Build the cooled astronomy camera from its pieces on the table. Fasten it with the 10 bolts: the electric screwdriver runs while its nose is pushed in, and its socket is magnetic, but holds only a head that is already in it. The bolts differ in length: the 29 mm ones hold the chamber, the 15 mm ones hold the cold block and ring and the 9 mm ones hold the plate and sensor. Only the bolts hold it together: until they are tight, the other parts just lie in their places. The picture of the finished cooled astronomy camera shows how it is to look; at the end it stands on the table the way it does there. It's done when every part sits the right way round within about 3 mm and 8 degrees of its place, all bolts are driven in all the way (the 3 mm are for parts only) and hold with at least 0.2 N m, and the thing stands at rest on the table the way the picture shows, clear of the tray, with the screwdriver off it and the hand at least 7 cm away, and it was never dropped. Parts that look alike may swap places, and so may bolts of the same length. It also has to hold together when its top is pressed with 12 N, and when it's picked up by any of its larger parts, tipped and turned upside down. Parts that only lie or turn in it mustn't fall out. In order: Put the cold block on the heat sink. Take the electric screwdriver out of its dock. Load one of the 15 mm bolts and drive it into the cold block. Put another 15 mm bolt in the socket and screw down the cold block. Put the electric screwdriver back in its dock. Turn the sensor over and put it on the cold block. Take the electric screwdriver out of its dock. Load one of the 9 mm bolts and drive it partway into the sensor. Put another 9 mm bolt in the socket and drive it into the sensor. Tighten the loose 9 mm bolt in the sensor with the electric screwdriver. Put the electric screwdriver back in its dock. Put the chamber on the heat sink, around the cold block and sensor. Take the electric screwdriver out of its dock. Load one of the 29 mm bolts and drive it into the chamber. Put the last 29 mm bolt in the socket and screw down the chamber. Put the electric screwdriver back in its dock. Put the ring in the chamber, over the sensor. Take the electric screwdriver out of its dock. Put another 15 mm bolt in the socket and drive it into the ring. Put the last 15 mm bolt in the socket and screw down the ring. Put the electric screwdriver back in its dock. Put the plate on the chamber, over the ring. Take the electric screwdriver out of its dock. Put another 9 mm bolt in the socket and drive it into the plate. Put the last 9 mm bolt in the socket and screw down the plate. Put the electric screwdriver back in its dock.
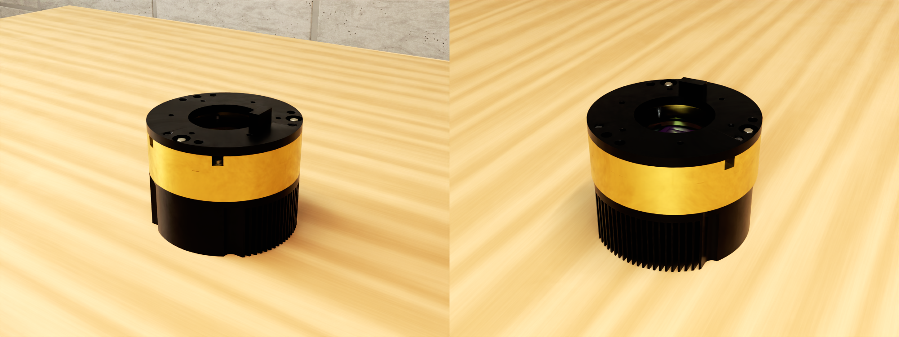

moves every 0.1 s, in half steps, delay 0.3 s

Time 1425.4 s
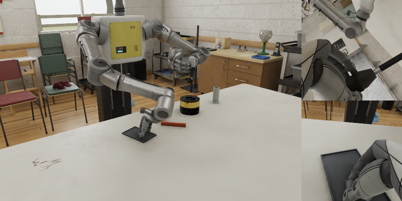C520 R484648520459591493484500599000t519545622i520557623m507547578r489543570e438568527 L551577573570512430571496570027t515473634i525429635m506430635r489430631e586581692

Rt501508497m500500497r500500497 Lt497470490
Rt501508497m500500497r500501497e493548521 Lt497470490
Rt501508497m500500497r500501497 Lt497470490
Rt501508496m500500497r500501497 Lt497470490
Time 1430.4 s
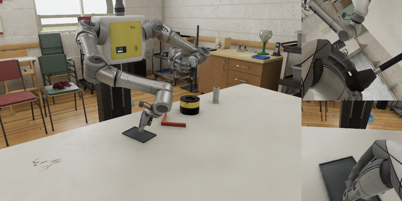C520 R484641521459591496491500600000t519545623i520556623m507548568r489546560e435564524 L551577573570512430571496570027t515473634i526429635m506429635r489430631e586581692

R500498512500532500500t501508496 Lt498470490
R502498512500534500500t501508496 Lt498470490
R502498512502534500500t501508496e479500495 Lt498470490
R502498512504532503500t501508496 Lt498470490
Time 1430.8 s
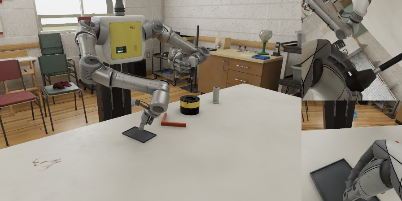C520 R485640524459591505514501599000t519545623i520556623m507548568r489547560e429565523 L551577573570512430571496570027t515473634i526429635m506429635r489430631e586581692

R502496510504532503500t501508496 Lt498470490
R502494510504534503500e471516502 Lt498470490
R503492509504534501500 Lt498470490
R503492507504532503500 Lt498470490
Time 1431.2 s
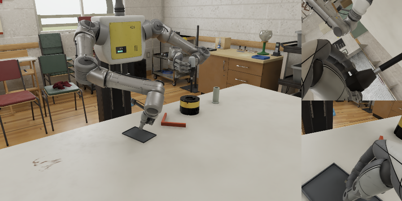C520 R486640527460590517537500593000t519545623i520556623m507548568r489547560e424565522 L551577573570512430571496570027t515473634i526429635m506429635r489430631e586581692

R503490505506532503500 Lt498470490
R504490503508532503500 Lt498470490
R504488501508532503500 Lt498470490
R506486501508532503500 Lt498470490r500504499
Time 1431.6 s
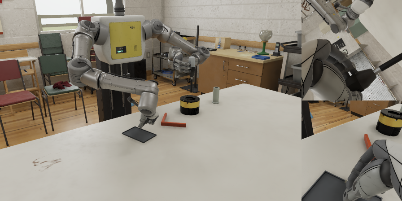C520 R487638529463588529559498581000t519545623i520556623m507548568r489547560e417567522 L551577572570512430571496570027t515473634i526429635m506429635r489430631e586581692

R504486499507532505500 Lt498470490
R505486497507532505500i501494497 Lt498470489
R505482497510532504500 Lt498470489
R503482496512532504500e478494497 L496498499t498470489i497517494r500505499
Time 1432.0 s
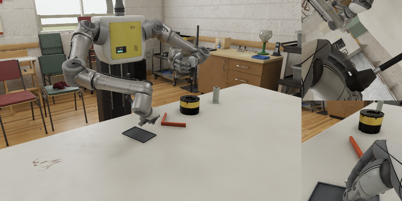C520 R489636529468585542576497565000t519545623i520556623m507548568r489547560e412568521 L551577572570512430571496570027t515473634i526429635m506429635r489430632e586581692

R503480494512530504500t501509496 L492498497498498502500t498470490
R503478492512530504500t501509496 L483498489495494507500t498470490
R501478492512530504500t501509496 L474498482492490513500t498470490
R502476488512530504500t501509496 L464500472489486517500t498470490
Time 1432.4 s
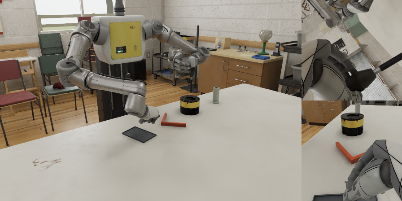C520 R490632528476581554589496545000t519545623i520556623m507548568r489547560e406566521 L551577572571512430571496571027t515473634i525429635m506429635r490430632e585582691

R502478488514530504500t501508496 L457502467487484520500t498470490
R500478488514530504500 L453504464484484522500t498470490i499516495
R500474486514530504500 L453504466482484524500t498470490
R498472486516530504500 L453502466480486523500t498470490e424564442
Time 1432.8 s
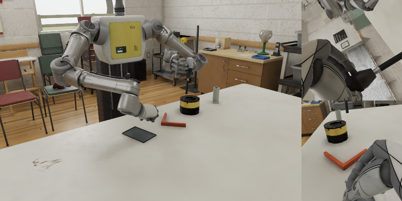C520 R492628527485575564596496527000t519545623i520556624m507548568r489547560e401566521 L546578567575515435565508576027t515473634i524429635m506429635r490430632e580591683

R498472486516530504500 L453502466479486521500t498470490
R498470484516528504500t501509496 L453504466479488521500t498470490
R499470482516528502500t501509496 L453504466477490521500t498470490e429540461
R497470481518528503500t501509496 L454504469477492521500t498470490
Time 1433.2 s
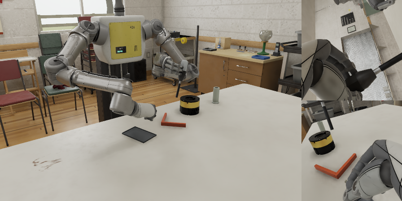C520 R492622523500566575600498502000t519545623i520556623m507548568r489547560e393564521 L535579559579520442551531580027t515473634i525429635m506429635r490430632e560610667

R495470481518528503500t501509496e476486500 L456504469475494520500t498470490
R495468479518528503500 L458504469473496520500t498470490
R495466479518528503500t501509495 L460504470473496518500t498469490
R495468479518526503500t501509495 L462502472475498516500t498469490
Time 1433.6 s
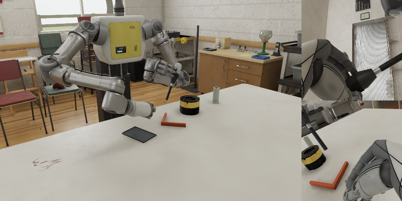C520 R492616519512558581599501484000t519545623i520556624m507548568r489547560e388563521 L526581552580523444540549577027t515473634i525429635m506430635r490430632e548616661

R495472479516522500500t501509495 L465500474477500515500t498469490
R497474483514518500500t501509495 L474500482482500513500t499469490
R496478489512516500500t501509496 L481500489487500508500t499469489
R497482493508512501500t501509496 L488500496491502505500t499469489
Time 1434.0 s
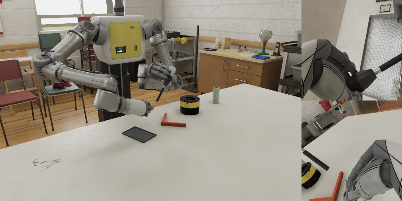C520 R492608514529546584593507464000t519545623i520556623m507548568r489547560e381559522 L517582545578522441530569566027t515473634i525430635m506430635r490430632e533621655

R497488495504508501500t501509496 Lt499469489
R500492500502504500500 Lt499469489
R500494502502502500500 Lt499469489
Lt499469489
